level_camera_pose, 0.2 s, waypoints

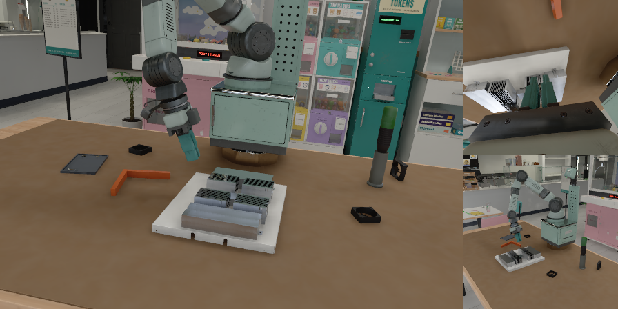R -79 325 912, 35 94 2, 14 -7 99, 11. Camera 428, 2 33 94, 100 -7 0
R480581478535594502514493599011

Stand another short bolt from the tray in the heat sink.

R468582485522597508511490599011
